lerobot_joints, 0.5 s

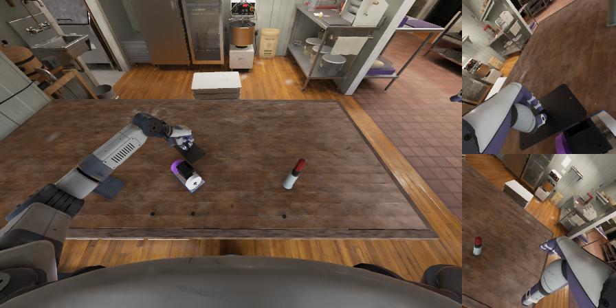R joints 53 115 -29 109 110 -73 6, 377 -510 508, 0 0 -100, 100 0 0, 96, tips 15 -12 123, 21 106 124, 4 106 125, -13 107 122, -28 104 102. L joints 43 43 -46 93 64 -61 -10, 596 202 152, 1 1 -100, -73 68 0, 0, tips 16 -38 123, 17 -56 125, 6 -45 63, -11 -43 56, -22 -42 51. Torso joints 754. Base. Head 0 52. Camera 126 0 699, 61 0 -79, 0 -100 0
{"right_j1.pos": 53.3, "right_j2.pos": 115.0, "right_j3.pos": -29.1, "right_j4.pos": 108.8, "right_j5.pos": 110.0, "right_j6.pos": -72.6, "right_j7.pos": 5.8, "right_grip.pos": 100, "right_thumb_x.pos": 14.9, "right_thumb_y.pos": -11.9, "right_thumb_z.pos": 123.1, "right_index_x.pos": 21.1, "right_index_y.pos": 105.6, "right_index_z.pos": 124.2, "right_middle_x.pos": 3.9, "right_middle_y.pos": 106.2, "right_middle_z.pos": 125.3, "right_ring_x.pos": -12.5, "right_ring_y.pos": 106.7, "right_ring_z.pos": 121.6, "right_little_x.pos": -28.1, "right_little_y.pos": 104.3, "right_little_z.pos": 102.2, "left_j1.pos": 42.9, "left_j2.pos": 43.5, "left_j3.pos": -46.2, "left_j4.pos": 92.8, "left_j5.pos": 63.9, "left_j6.pos": -60.8, "left_j7.pos": -10.2, "left_grip.pos": 0, "left_thumb_x.pos": 16.2, "left_thumb_y.pos": -38.0, "left_thumb_z.pos": 123.4, "left_index_x.pos": 16.7, "left_index_y.pos": -55.6, "left_index_z.pos": 125.1, "left_middle_x.pos": 6.3, "left_middle_y.pos": -45.1, "left_middle_z.pos": 62.6, "left_ring_x.pos": -10.5, "left_ring_y.pos": -42.5, "left_ring_z.pos": 55.9, "left_little_x.pos": -21.8, "left_little_y.pos": -42.0, "left_little_z.pos": 50.9, "t1.pos": 754.4, "forward.pos": 0.0, "left.pos": 0.0, "turn_left.pos": 0.0, "pan.pos": -0.1, "tilt.pos": 52.1}

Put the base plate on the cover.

{"right_j1.pos": 53.3, "right_j2.pos": 115.0, "right_j3.pos": -29.2, "right_j4.pos": 108.7, "right_j5.pos": 110.0, "right_j6.pos": -72.6, "right_j7.pos": 5.8, "right_grip.pos": 100, "right_thumb_x.pos": 14.9, "right_thumb_y.pos": -11.9, "right_thumb_z.pos": 123.1, "right_index_x.pos": 21.1, "right_index_y.pos": 105.6, "right_index_z.pos": 124.3, "right_middle_x.pos": 3.9, "right_middle_y.pos": 106.2, "right_middle_z.pos": 125.3, "right_ring_x.pos": -12.6, "right_ring_y.pos": 106.7, "right_ring_z.pos": 121.6, "right_little_x.pos": -28.2, "right_little_y.pos": 104.3, "right_little_z.pos": 102.2, "left_j1.pos": 31.5, "left_j2.pos": 52.6, "left_j3.pos": -43.6, "left_j4.pos": 108.7, "left_j5.pos": 55.2, "left_j6.pos": -56.1, "left_j7.pos": 4.7, "left_grip.pos": 0, "left_thumb_x.pos": 18.0, "left_thumb_y.pos": -50.9, "left_thumb_z.pos": 118.7, "left_index_x.pos": 19.1, "left_index_y.pos": -41.8, "left_index_z.pos": 119.2, "left_middle_x.pos": 6.2, "left_middle_y.pos": -45.2, "left_middle_z.pos": 62.6, "left_ring_x.pos": -10.6, "left_ring_y.pos": -42.6, "left_ring_z.pos": 55.8, "left_little_x.pos": -21.4, "left_little_y.pos": -41.9, "left_little_z.pos": 50.8, "t1.pos": 754.4, "forward.pos": 0.0, "left.pos": 0.1, "turn_left.pos": 0.0, "pan.pos": -0.1, "tilt.pos": 52.0}
